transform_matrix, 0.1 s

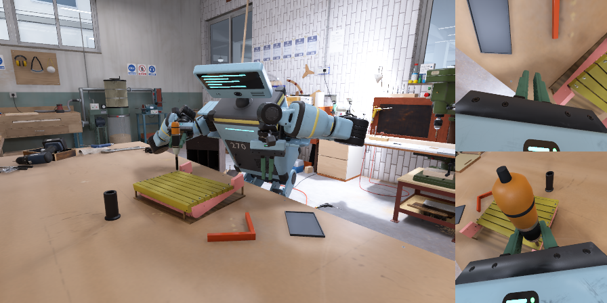R 506 -107 943, 73 41 -55, 49 -87 1, 34. L 498 327 885, 1 0 -100, 34 -94 0, 11. Base. Camera 1240 719 1153, -78 -59 -22, -60 80 0
right matrix: 0.479 0.493 0.726 0.506 0.279 -0.870 0.407 -0.107 0.832 0.007 -0.554 0.943; gripper: 0.034
left matrix: 0.939 0.344 0.006 0.498 0.344 -0.939 0.004 0.327 0.007 -0.002 -1.000 0.885; gripper: 0.011
base: 0.000 0.000 0.000

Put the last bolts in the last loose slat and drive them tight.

right matrix: 0.484 0.496 0.721 0.505 0.280 -0.869 0.409 -0.107 0.829 0.004 -0.560 0.941; gripper: 0.000
left matrix: 0.939 0.344 0.006 0.498 0.344 -0.939 0.004 0.327 0.007 -0.001 -1.000 0.885
